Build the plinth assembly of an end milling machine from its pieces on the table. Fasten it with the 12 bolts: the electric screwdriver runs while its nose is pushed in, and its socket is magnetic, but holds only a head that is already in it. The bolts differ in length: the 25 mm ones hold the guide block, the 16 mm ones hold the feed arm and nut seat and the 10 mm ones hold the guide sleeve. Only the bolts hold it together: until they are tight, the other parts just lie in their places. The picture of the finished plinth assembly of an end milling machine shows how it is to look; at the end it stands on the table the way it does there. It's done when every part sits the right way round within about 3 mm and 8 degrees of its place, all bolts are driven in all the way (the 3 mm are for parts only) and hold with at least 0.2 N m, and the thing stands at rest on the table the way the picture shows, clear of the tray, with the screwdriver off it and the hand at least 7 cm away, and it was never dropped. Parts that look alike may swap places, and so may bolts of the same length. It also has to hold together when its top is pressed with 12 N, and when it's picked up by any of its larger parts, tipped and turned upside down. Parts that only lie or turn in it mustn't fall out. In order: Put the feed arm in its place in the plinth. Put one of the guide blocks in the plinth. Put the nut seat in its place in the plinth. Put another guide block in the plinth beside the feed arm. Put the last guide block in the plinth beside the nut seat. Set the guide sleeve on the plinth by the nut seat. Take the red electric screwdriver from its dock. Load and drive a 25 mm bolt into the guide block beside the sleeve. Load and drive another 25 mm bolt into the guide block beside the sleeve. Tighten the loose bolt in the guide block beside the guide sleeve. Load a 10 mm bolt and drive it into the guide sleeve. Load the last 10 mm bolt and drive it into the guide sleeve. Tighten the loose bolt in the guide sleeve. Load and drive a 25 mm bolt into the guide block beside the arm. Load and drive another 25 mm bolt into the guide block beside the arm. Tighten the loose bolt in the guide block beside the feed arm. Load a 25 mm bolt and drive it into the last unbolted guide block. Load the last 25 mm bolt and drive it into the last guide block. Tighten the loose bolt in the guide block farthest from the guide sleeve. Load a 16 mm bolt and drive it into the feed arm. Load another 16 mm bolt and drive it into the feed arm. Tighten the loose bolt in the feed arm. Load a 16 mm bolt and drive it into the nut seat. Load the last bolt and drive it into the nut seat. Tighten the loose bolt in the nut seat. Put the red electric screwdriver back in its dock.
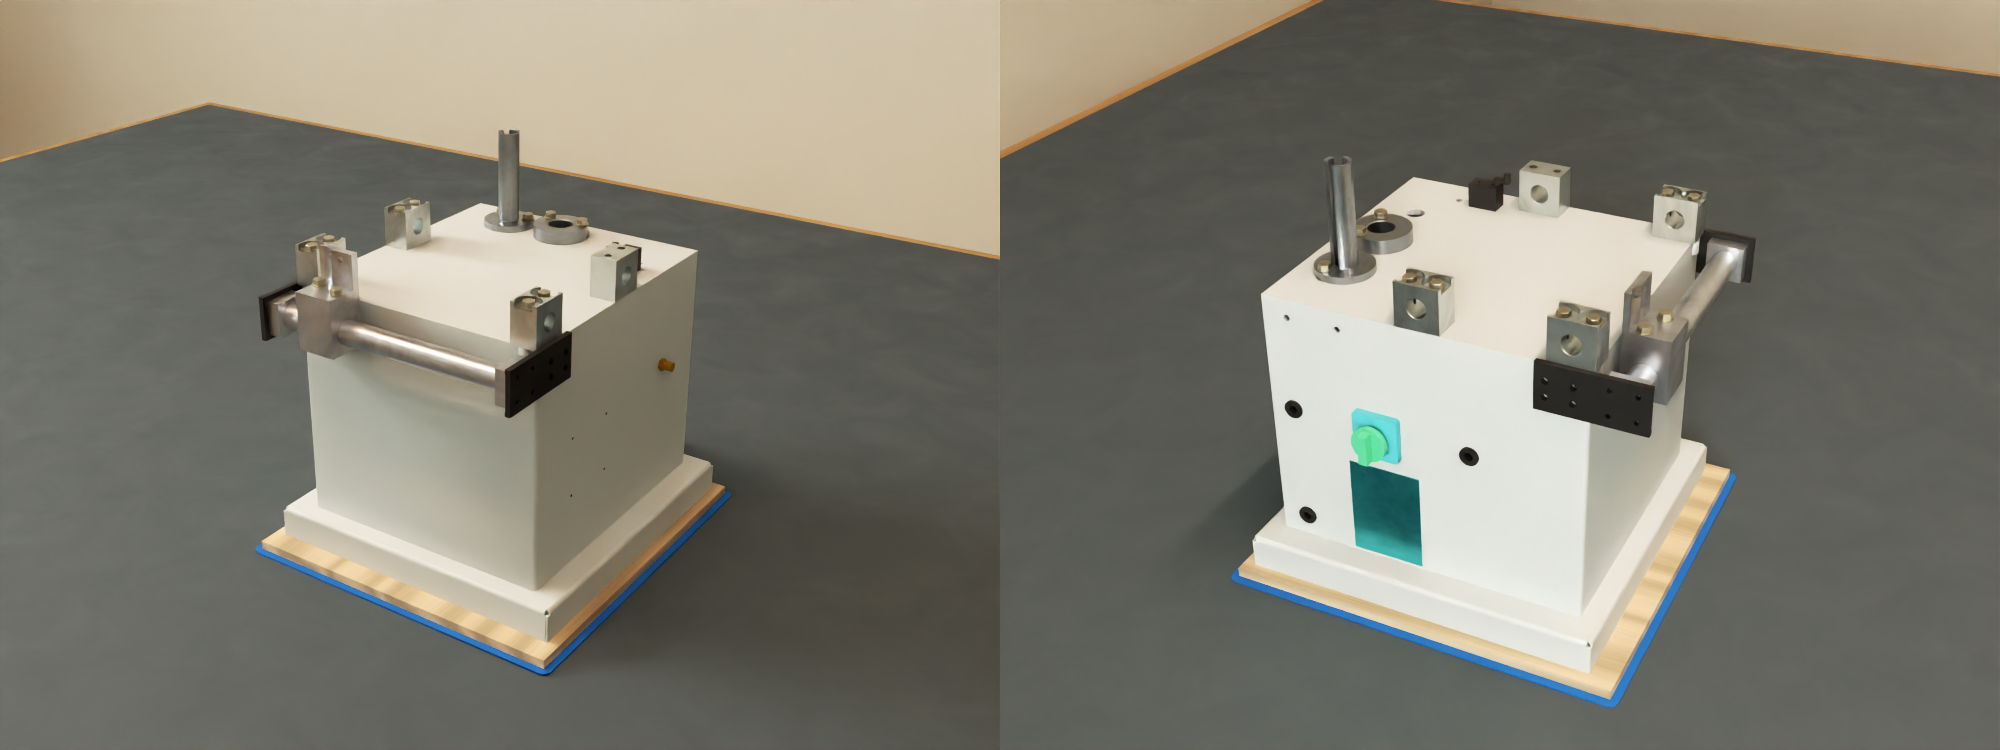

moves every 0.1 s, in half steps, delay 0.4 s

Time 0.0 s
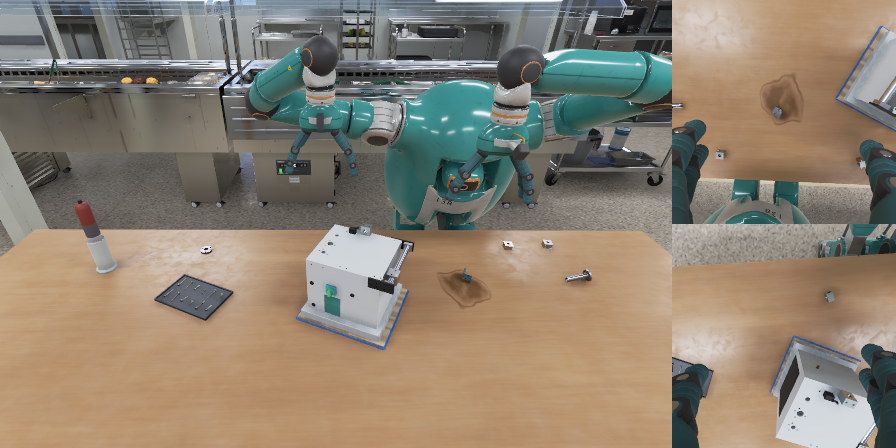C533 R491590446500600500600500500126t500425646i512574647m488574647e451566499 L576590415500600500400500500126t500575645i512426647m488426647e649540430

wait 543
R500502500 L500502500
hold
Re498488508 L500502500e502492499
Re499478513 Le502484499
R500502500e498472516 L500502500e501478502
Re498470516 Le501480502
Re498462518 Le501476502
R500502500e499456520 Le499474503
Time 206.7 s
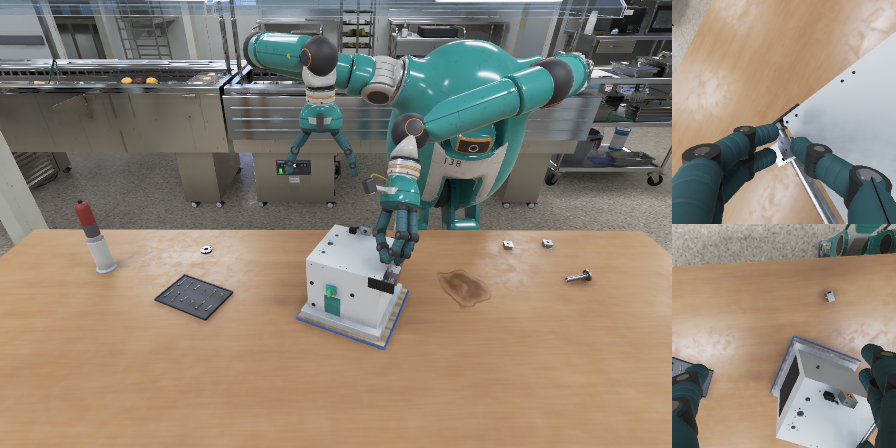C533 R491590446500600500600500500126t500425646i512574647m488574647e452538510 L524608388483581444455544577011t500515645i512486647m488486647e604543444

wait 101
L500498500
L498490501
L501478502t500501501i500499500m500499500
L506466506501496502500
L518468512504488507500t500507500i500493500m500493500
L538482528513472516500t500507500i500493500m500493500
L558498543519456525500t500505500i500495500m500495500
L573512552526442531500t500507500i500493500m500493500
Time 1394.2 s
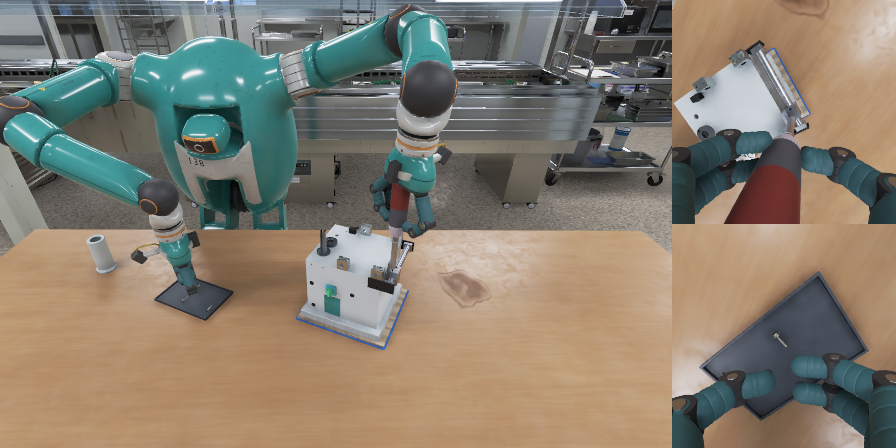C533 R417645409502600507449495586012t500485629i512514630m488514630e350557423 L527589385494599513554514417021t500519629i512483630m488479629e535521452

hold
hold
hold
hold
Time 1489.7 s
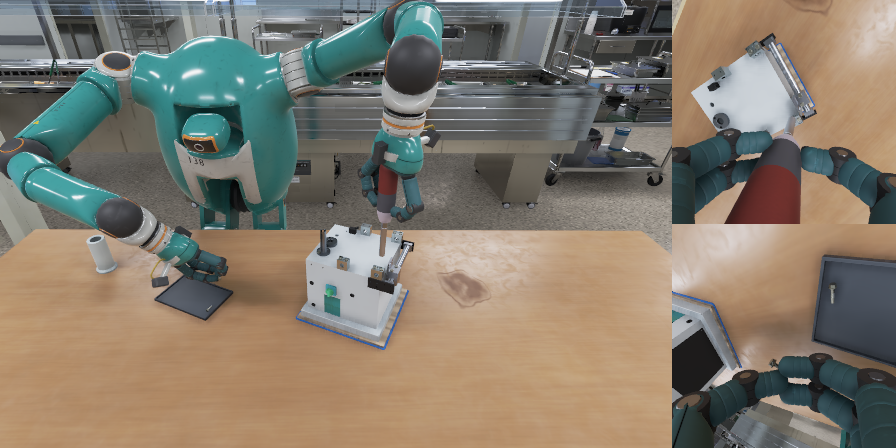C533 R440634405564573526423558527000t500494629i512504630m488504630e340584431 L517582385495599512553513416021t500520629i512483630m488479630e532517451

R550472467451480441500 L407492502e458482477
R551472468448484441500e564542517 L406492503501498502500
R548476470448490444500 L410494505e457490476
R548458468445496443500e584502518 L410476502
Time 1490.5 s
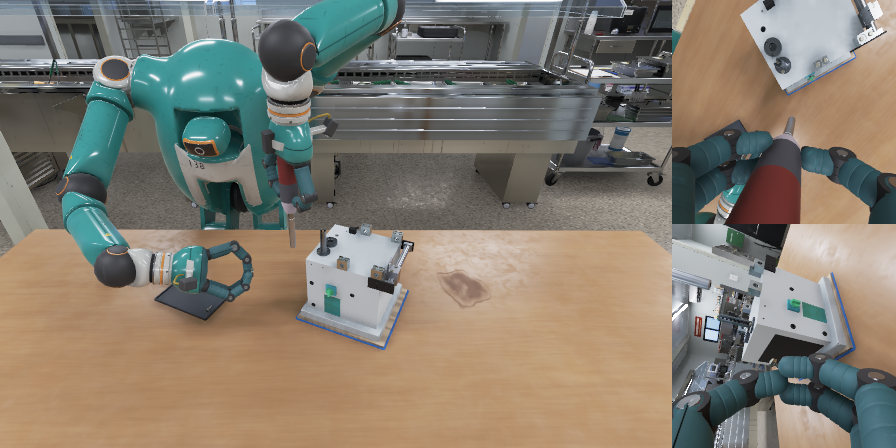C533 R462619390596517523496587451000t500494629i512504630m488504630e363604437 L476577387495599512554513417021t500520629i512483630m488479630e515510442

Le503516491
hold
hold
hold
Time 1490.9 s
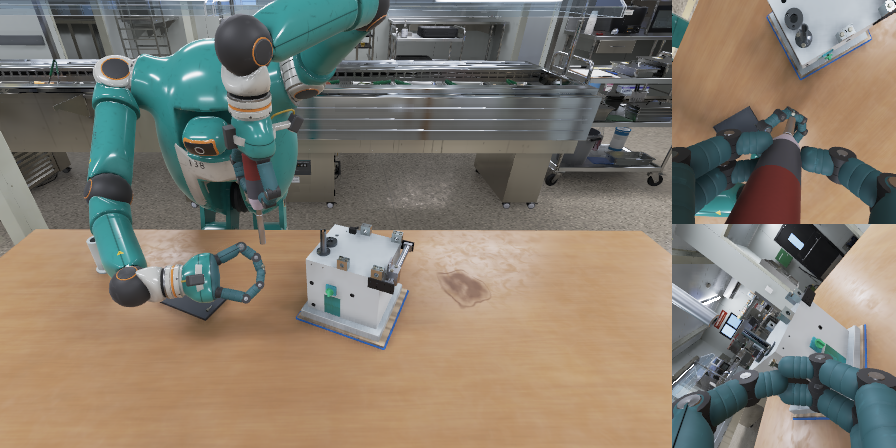C533 R467615387598501522514574434000t500494629i512504630m488504630e372603438 L467575386494599512554513417021t500520629i512483630m488479630e511509441

hold
hold
hold
hold
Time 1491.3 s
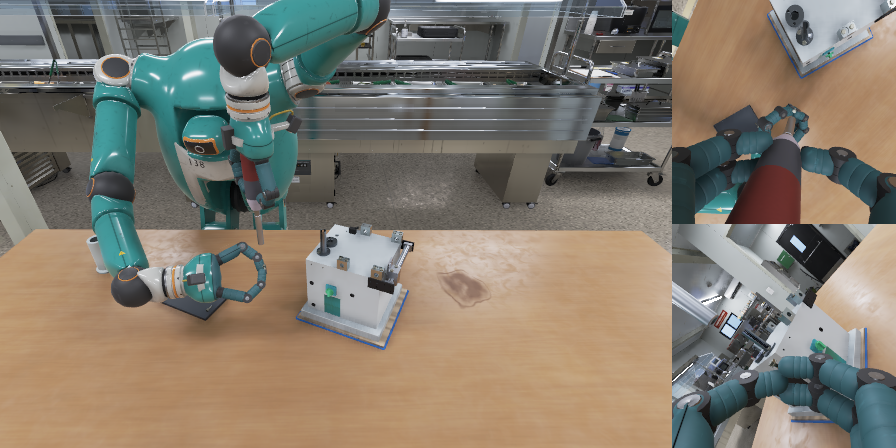C533 R467616388598501521514575435000t500494629i512504630m488504630e372602438 L467577387495599513554513417021t500520629i512483630m488479630e512509441

hold
hold
hold
hold
hold
hold
hold
hold
hold
hold
Li500510495
hold
hold
hold
hold
hold
hold
Lm500511494
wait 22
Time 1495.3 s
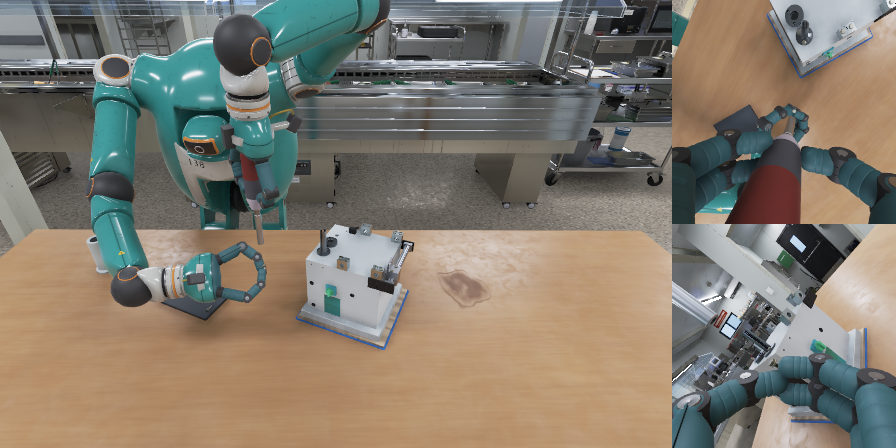C533 R467616388598501521513575435000t500494629i512504630m488504630e372602438 L467577387495599513554514417021t500520629i512483630m488479630e512509441

hold
L500502500500496500500
R498500501499500503500 L500508500500492500500
R497500499497500507500 L501516502500484500500
R497500499497500509500 L501522502500478500500
R499500498497500509500 L500526500500474500500
R500500500497500507500 L500528500500474500500
R500500500 L500522500500478500500
L500514500500486500500
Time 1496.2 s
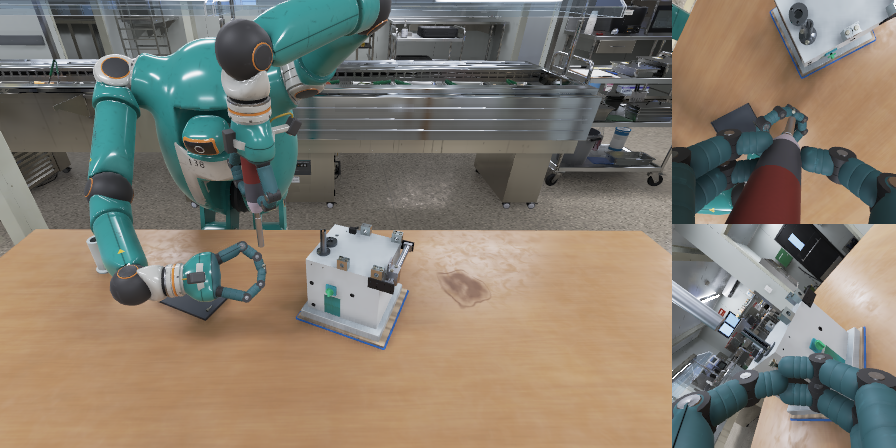C533 R467617388598504521511574434000t500494629i512504630m488504630e370601438 L467579387494599512561514422021t500520629i512484630m488479630e513510441

L500506500501492502500
hold
L500498500500500500500
hold
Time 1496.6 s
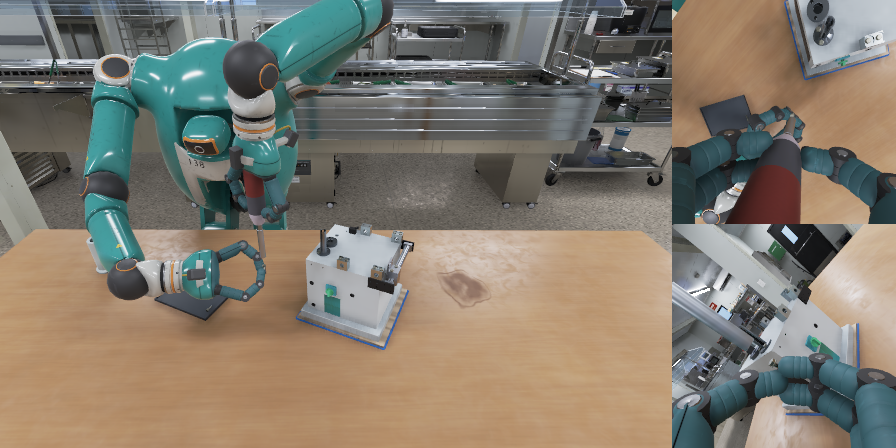C533 R467617387597509521508574433000t500494629i512504630m488504630e369601437 L467585387492599511573514434021t500520629i512484630m488479630e513511440

hold
hold
hold
hold
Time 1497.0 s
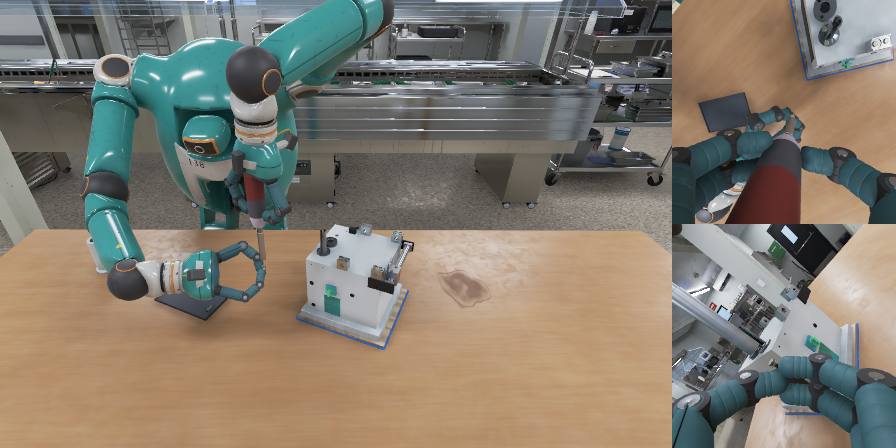C533 R467617387597509521508574433000t500494629i512504630m488504630e369601437 L467585387491599511575514435021t500520629i512484630m488479630e513511440

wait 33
L498500501
L499506503500502500500
L499512503500504500500
L501512502
R500498500 L500510500
L500508500
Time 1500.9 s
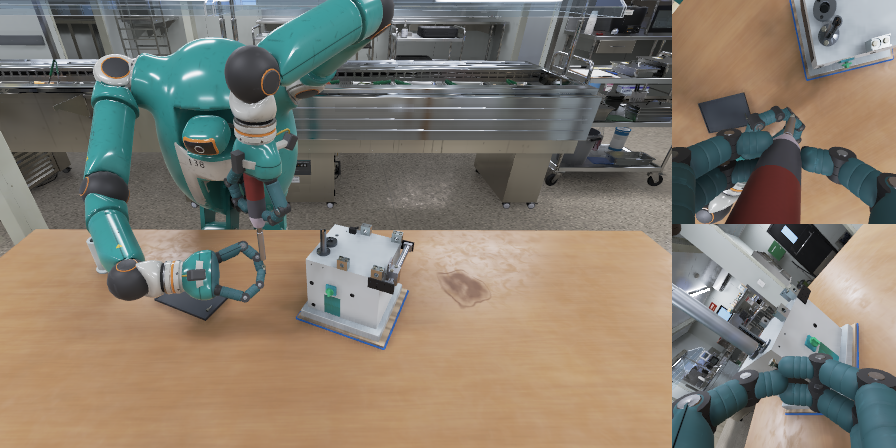C533 R467617388597509521508574433000t500494629i512504630m488504630e369601437 L467586387491599511574514435021t500520629i512484630m488479630e513511440

L500506500
hold
L500502500500498500500
L498502501500492500500
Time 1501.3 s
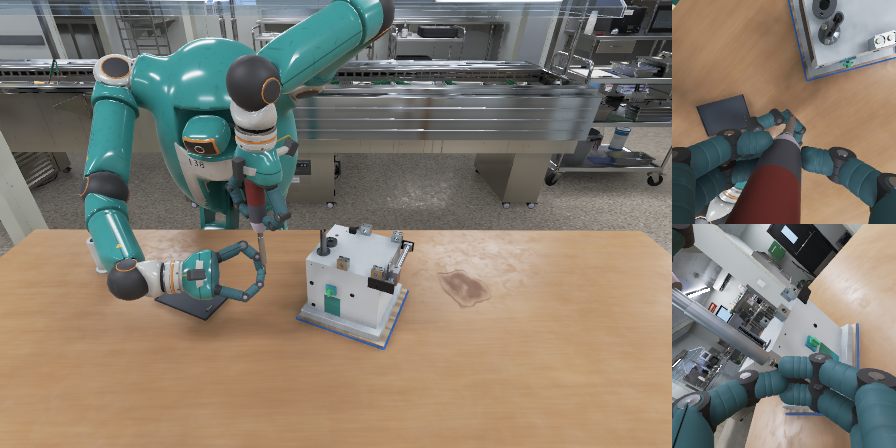C533 R467617388597509521508574433000t500494629i512504630m488504630e369601437 L467589387491599512574514434021t500520629i512484630m488479630e514512440

L498502501500496500500
L502498499500514500500
R500500500 L502498499
L498500501500492500500
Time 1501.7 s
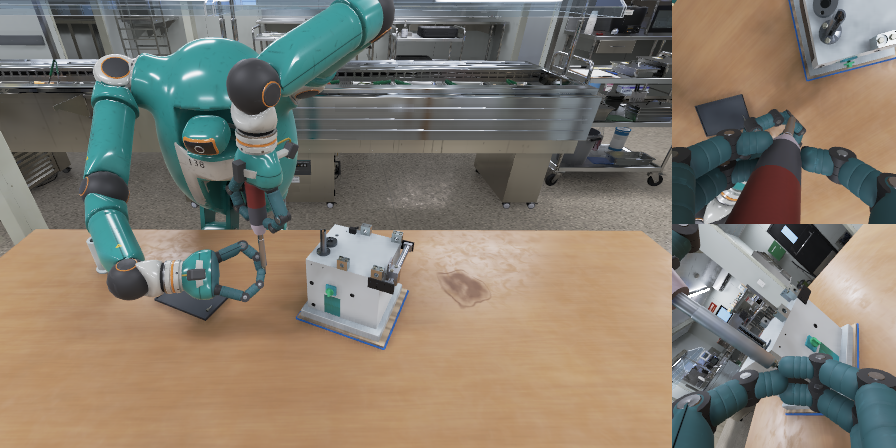C533 R467617387597509521508574433000t500494629i512504630m488504630e369601437 L467590387491599511575514436021t500520629i512484630m488479630e514513440

L497500502500486500500
L501500502500506500500
L504500499500516500500
L502502499500498500500
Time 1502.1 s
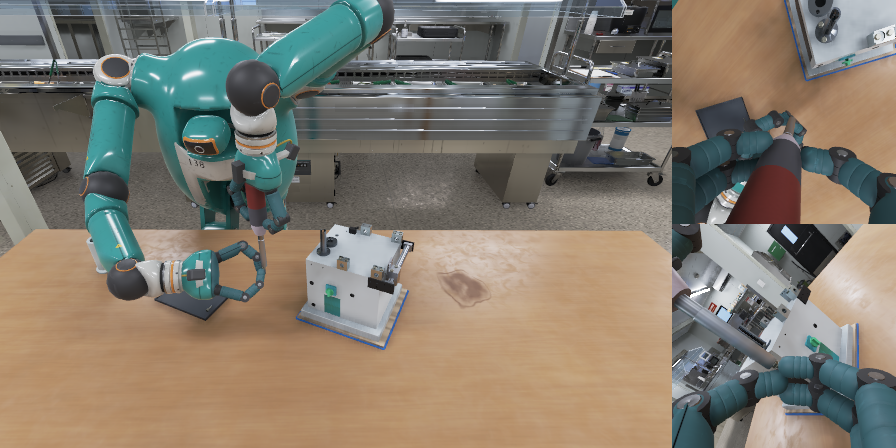C533 R467617387597509521508574433000t500494629i512504630m488504630e369601437 L467590387491599512574514434021t500520629i512484630m488479630e514513439

L499500498500488500500
L498500501500500500500
hold
L498500501500500500500
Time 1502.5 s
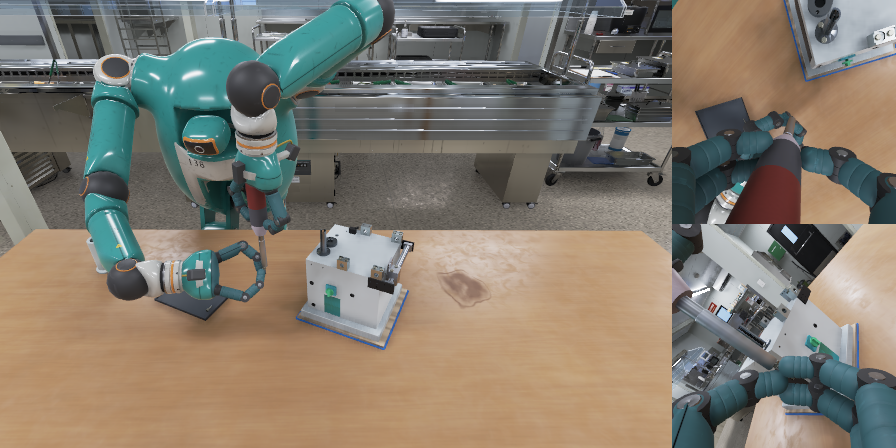C533 R467617387597509521508574433000t500494629i512505630m488504630e369601437 L467590387492599512571514431021t500520629i512484630m488479630e514513439

L500500500500494500500
L500500500500498500500
L500498500
hold
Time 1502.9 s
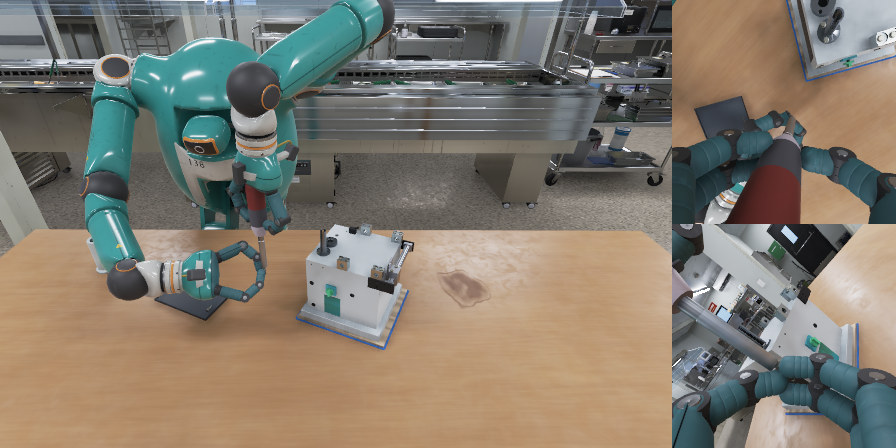C533 R467617387597509521508574433000t500494629i512505630m488504630e369601437 L467590387492599512573514433021t500520629i512484630m488479630e514513439

L500494500
L498490501
L497488499
L499488498
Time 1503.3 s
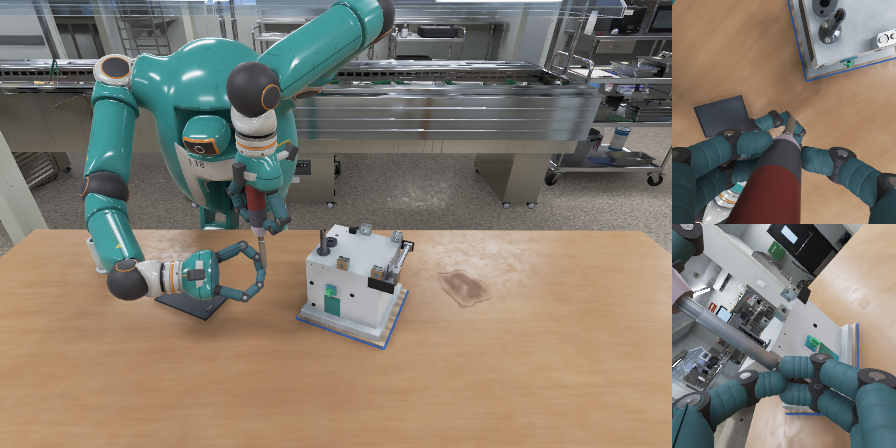C533 R467617387597508521508574433000t500494629i512505630m488504630e369601437 L467590387492599512574514434021t500520629i512484630m488479630e514513439

R500502500 L500490500
hold
hold
hold
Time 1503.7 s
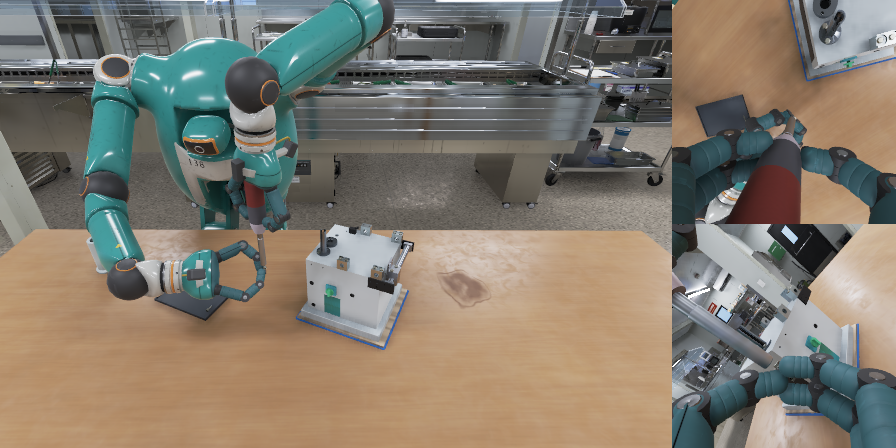C533 R467617387597508521508574433000t500494629i512505630m488504630e369601437 L467588387492599512574514434021t500520629i512484630m488479630e514513440

hold
hold
hold
hold
hold
hold
L500498500
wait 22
R500500500501500497500 L502496499
R500500500500500493500 L501492497
R503500501498500487500 L501492497
R503500501498500479500 L499492498500498500500
R503502501497500478500
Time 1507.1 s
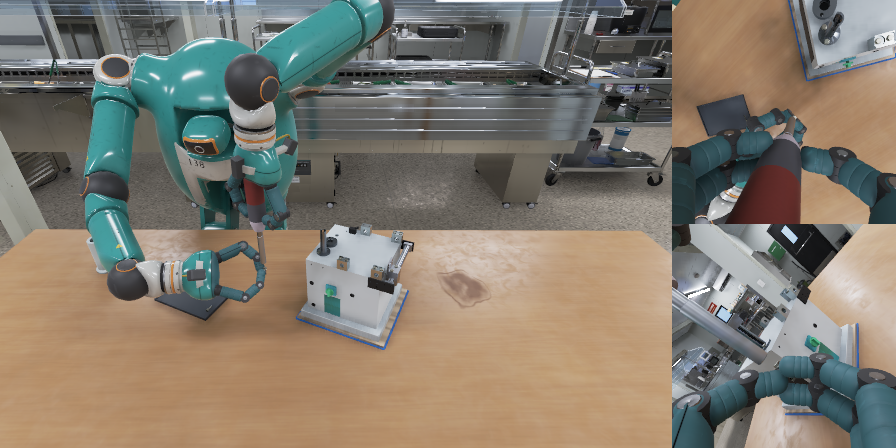C533 R467617387597509521508574433000t500494629i512505630m488504630e369601437 L467588387492599512574514434021t500520629i512484630m488479630e514513440

R503502501498500479500
R502500499499500484500e537480497
R501500502499500488500
R501500502
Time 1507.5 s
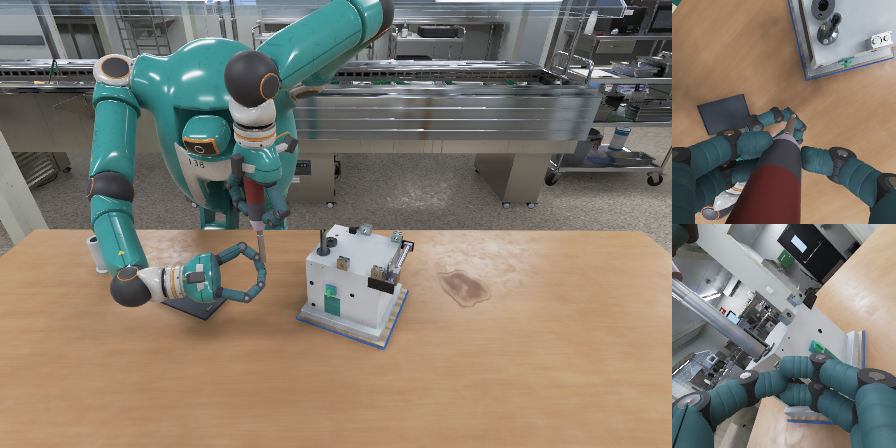C533 R467617387598497521517572432000t500494629i512505630m488504630e374602438 L467586387492599512574514434021t500520629i512484630m488479630e513512440

hold
hold
Lm500511493
hold
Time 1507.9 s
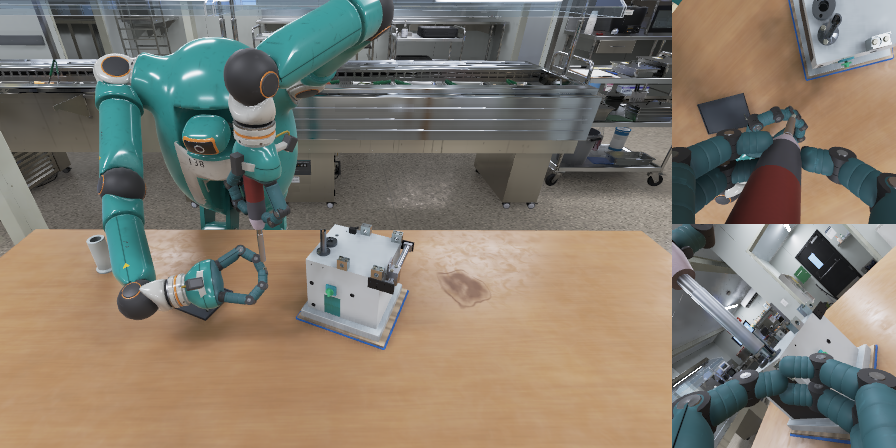C533 R467616388597487521525569432000t500494629i512505630m488504630e380599438 L467586387492599512574514434021t500520629i512484630m488479630e513512440

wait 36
L501500502
L502506503
L505512504
L504514502
L501510502
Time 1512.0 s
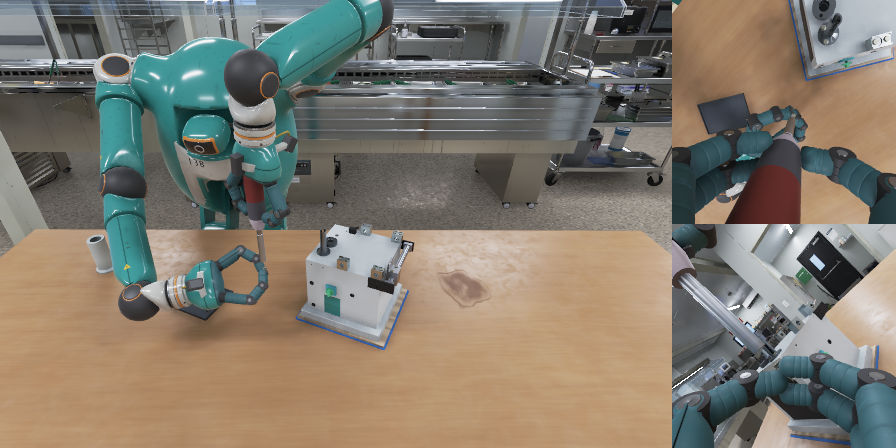C533 R467617387597487521524569432000t500494629i512505630m488504630e380599438 L467586387492599512574514434021t500520629i512484630m488479629e513512440

R500498500 L500508500
L500504500
L500504500
L499502498500498500500
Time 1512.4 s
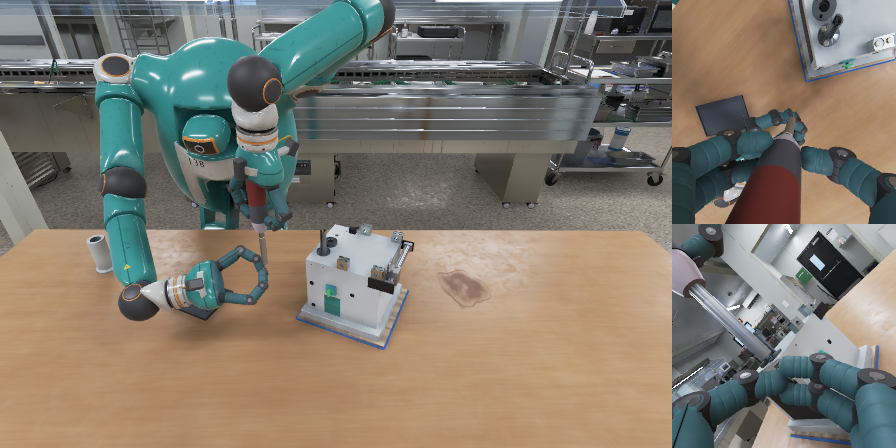C533 R467617387597487521524569432000t500494629i512505630m488504630e380599438 L468589387492599512574514434021t500520629i512484630m488479629e514513440

L497502499500492500500
R500498500499500498500 L498500501500496500500
L503500501500514500500
hold
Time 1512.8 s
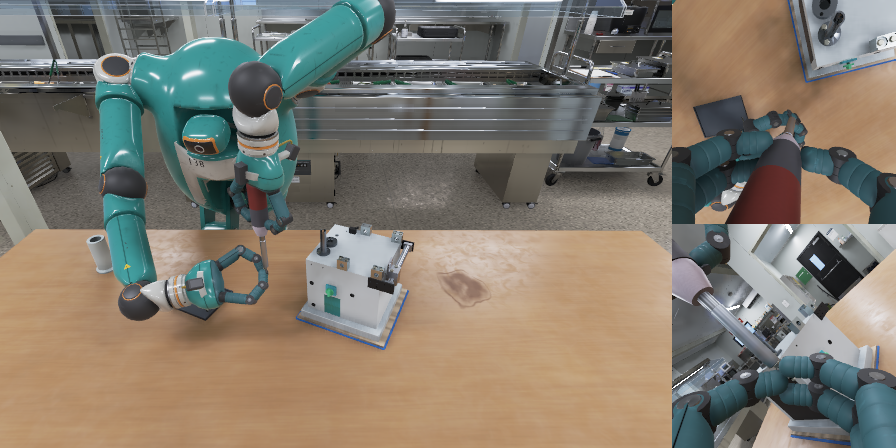C533 R467617387597487521524569432000t500494629i512505630m488504630e380599438 L468590387492599512574514435021t500519629i512484630m488479629e514513439

L497502499500492500500e496494501
L494502499500484500500
L497502502500506500500
L502502503500516500500
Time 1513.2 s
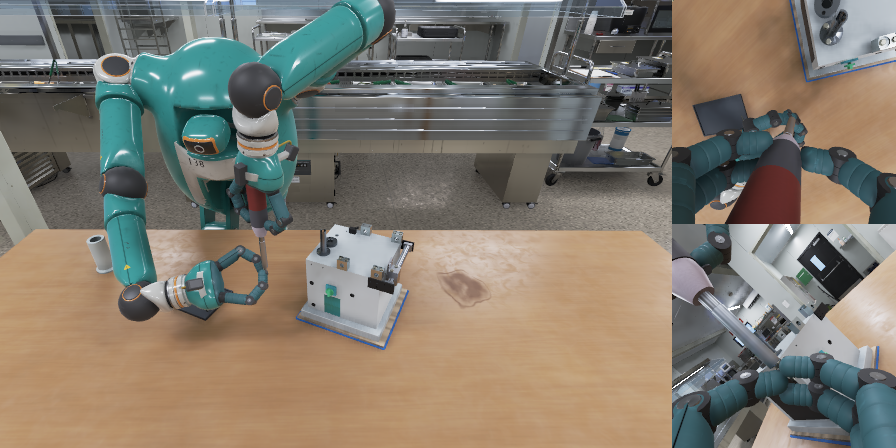C533 R467617387597487521525569431000t500494629i512505630m488504630e380598438 L468591387492599512572514432021t500519628i512483630m488479629e514514439

L504504502500500500500
L503504501500490500500
L499504498500500500500
R500498500 L499504498500506500500
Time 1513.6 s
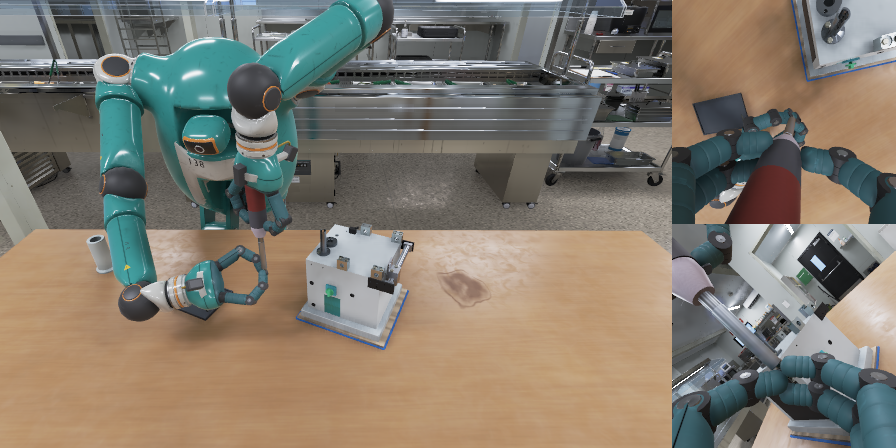C533 R467617388597486521525568431000t500494629i512506631m488504630e380599438 L467591387492599512573514433021t500520628i512484630m488479629e514513439

L500504500500498500500
L501502502500494500500
Rt500502499
L498500501500502500500
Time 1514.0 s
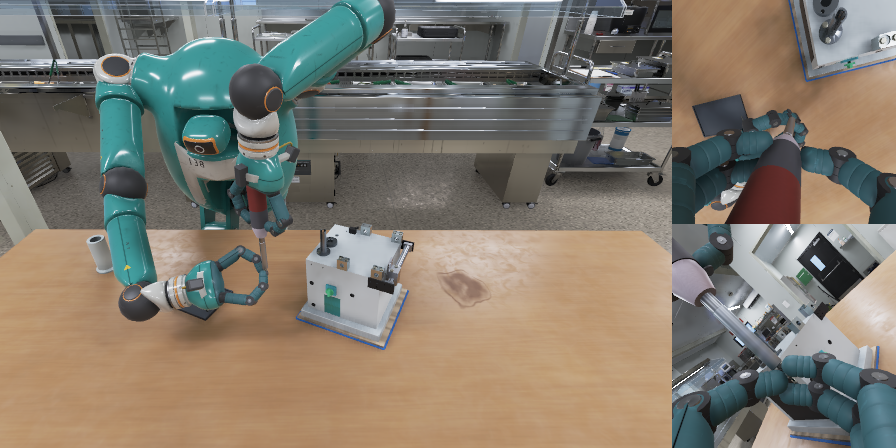C533 R467617388597486521525568431000t500494629i512507631m488504630e380599438 L467591387491599511573514433021t500519628i512484630m488479629e514513439

hold
L498496501
L500492500
L500490500
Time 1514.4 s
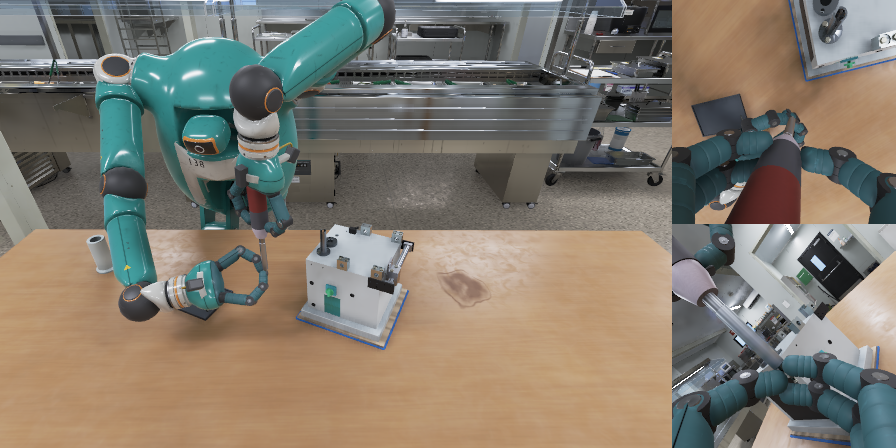C533 R467617388597486521525568431000t500494629i512507631m488504630e380599438 L467591387491599511575514435021t500519628i512484630m488479629e514513440

L500488500
L500490500
hold
hold
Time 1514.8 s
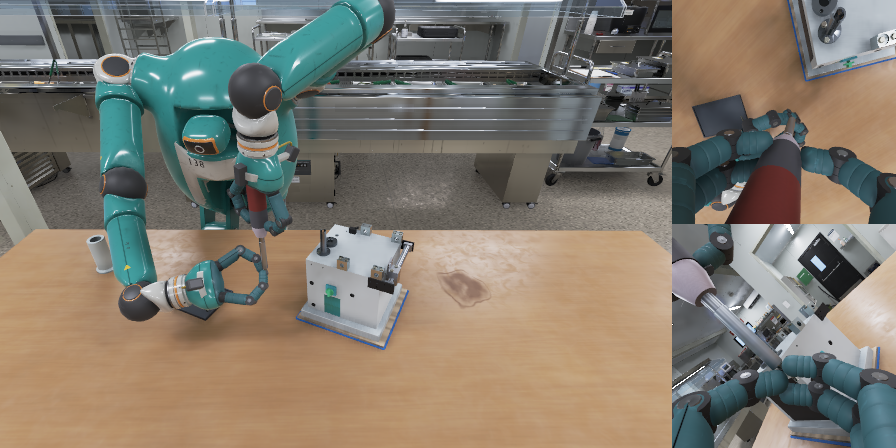C533 R467616387597486521525568431000t500495629i512506631m488504630e380599438 L467590387491599511574514434021t500519628i512484630m488479629e514513440

hold
hold
hold
hold
hold
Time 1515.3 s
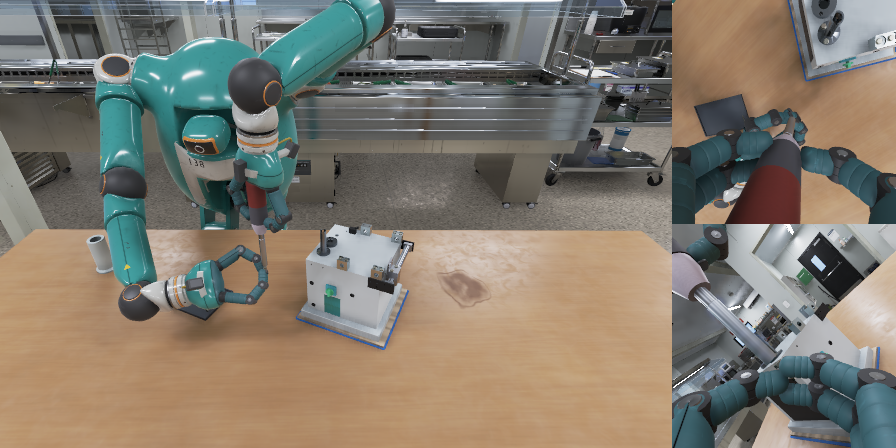C533 R467617387597486521525568431000t500495629i512505630m488504630e380599438 L467589387491599511574514434021t500519628i512484630m488479629e514513440

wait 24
L498492501500502500500
L498486501500508500500
L497474499500514500500
L499464498500520500500
L497458499500524500500
L496458501500526500500
L497464499500522500500
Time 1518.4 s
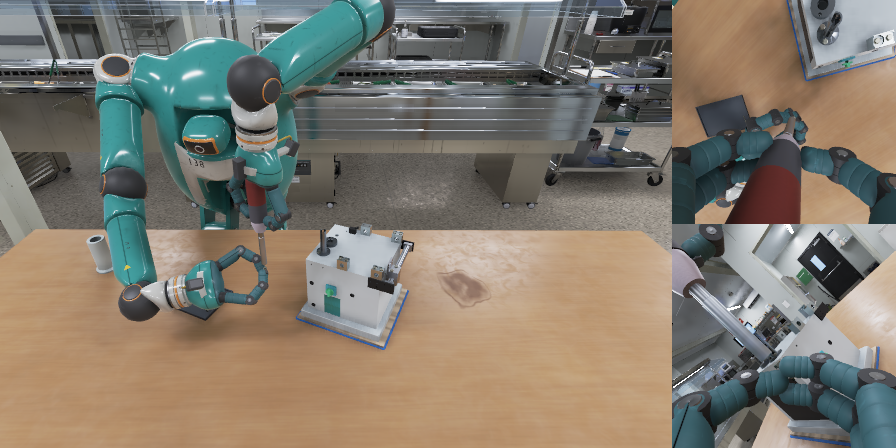C533 R467617387597486521525568431000t500495629i512505630m488504630e380599438 L467588387492599511572514432021t500519628i512484630m488479629e514512440

L500474500502514499500
L500486500502508499500
L500494500
hold
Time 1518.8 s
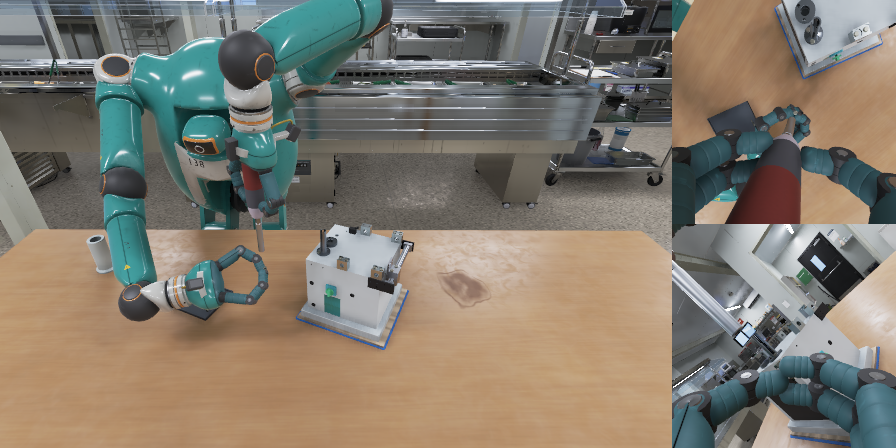C533 R467617387597486521525568431000t500495629i512505630m488504630e380599438 L467579387494599513558514420021t500519628i512484630m488479629e512510440

hold
hold
hold
Lm500511494
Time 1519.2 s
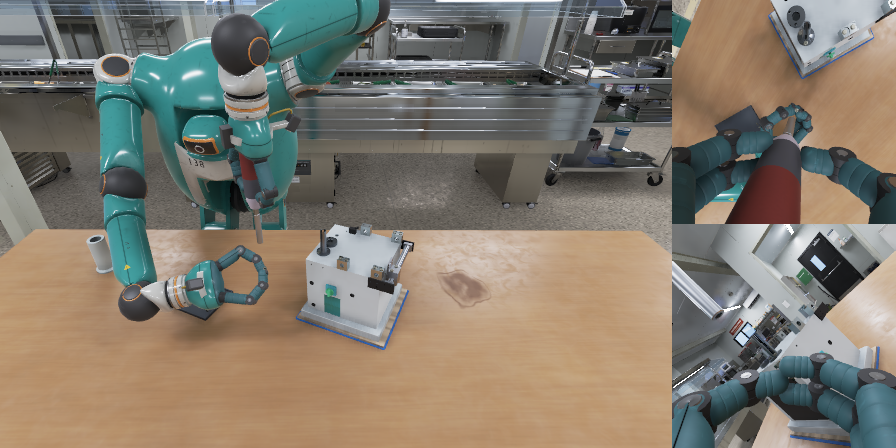C533 R467617387597486521525568431000t500495629i512505630m488504630e380599438 L467577387495599514554514417021t500519628i512484630m488479629e512510440

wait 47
R500500500499500498500 L500502500498504501500
R502500499499500496500 L502506499498508501500
R503500498497502492500e530472492 L502512499500514500500
R503500501494502492500e541458489 L502518499500522500500
R499500503496502493500e532468493 L501524497500526500500
R499498503 L501524497500526500500
L502516499500520500500
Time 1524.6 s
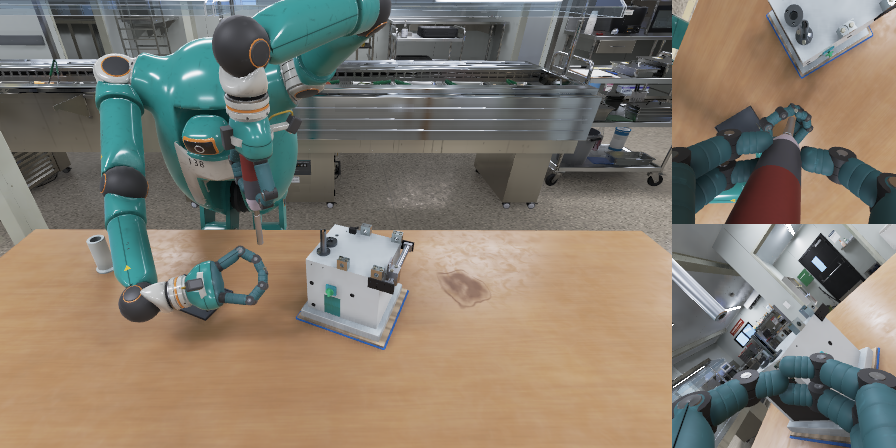C533 R467617387596484521526568431000t500495629i512505630m488504630e383596437 L467578387495599513551514415021t500519628i512484630m488479629e512511440

L500504500
hold
hold
hold
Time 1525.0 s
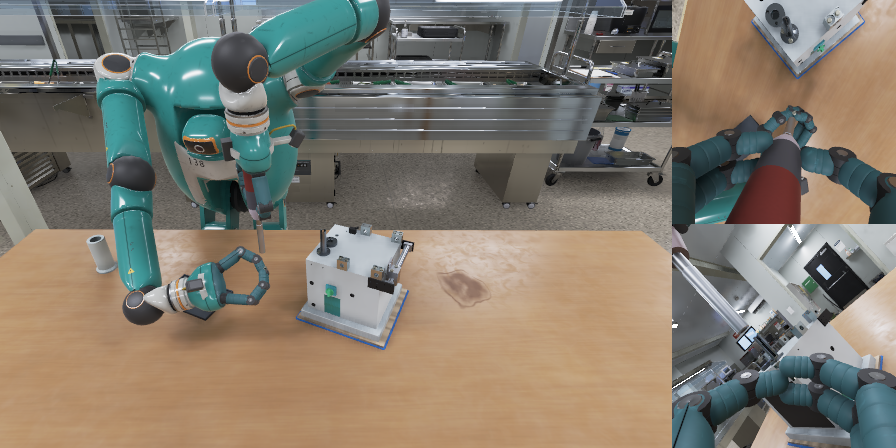C533 R467617388596481521528565429000t500495629i512505630m488504630e387591436 L467583386498599514534514407021t500519628i512484630m488479629e512513438

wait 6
R500500500499500498500
hold
R500500500
hold
